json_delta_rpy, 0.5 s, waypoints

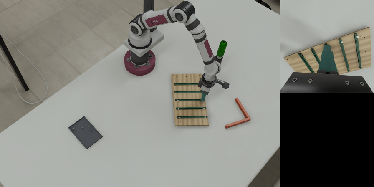R 401 47 34, 1 0 -100, 34 -94 0, 0. Camera 769 -769 1345, -39 39 -83, 71 71 0

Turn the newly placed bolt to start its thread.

{"arm": {"position": {"x": 0.0, "y": 0.0, "z": 1.0}, "rotation": {"roll": -0.3, "pitch": 0.0, "yaw": 63.9}}}
